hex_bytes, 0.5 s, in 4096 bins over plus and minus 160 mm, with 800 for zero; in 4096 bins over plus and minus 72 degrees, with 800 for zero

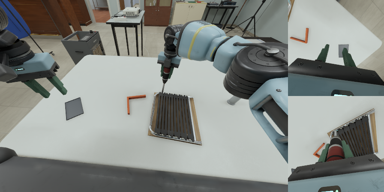R 129 351 458, -2 100 -4, 91 0 -42, 37. L -305 241 222, 1 100 0, -96 0 -26, 44. Base. Head 5 50. Camera 528, 0 76 65, 100 0 0

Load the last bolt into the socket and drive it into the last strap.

7FF800836800800800C598008008008008008009AA800800800800800
